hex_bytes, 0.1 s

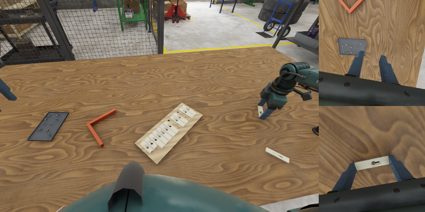R 471 475 430, 1 100 3, -35 3 -94, 72. L -396 246 251, 1 100 0, -19 0 -98, 34. Base. Camera 490, 0 72 69, 100 0 0

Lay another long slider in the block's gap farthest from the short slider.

80180180081A7F5800627800800800800800800B06800800800
